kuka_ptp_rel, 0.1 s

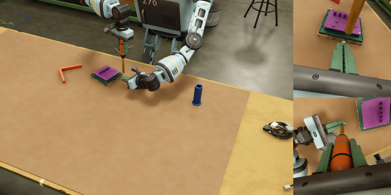R joints 111 12 -86 79 -91 94 85, 527 -20 241, 0 0 -100, -31 -95 0, 31. L joints 75 10 -68 41 -52 73 -103, 527 -17 53, -28 -89 -37, -95 30 0, 2. Torso joints 453. Base. Camera 1856 671 1161, -71 -30 -64, -40 92 2

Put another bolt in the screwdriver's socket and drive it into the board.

R: PTP_REL {A1 -0.36, A2 0.45, A3 -0.19, A4 0.59, A5 -0.25, A6 -0.33, A7 -1.88}
R: GRIP(0.0)
L: GRIP(0.0)
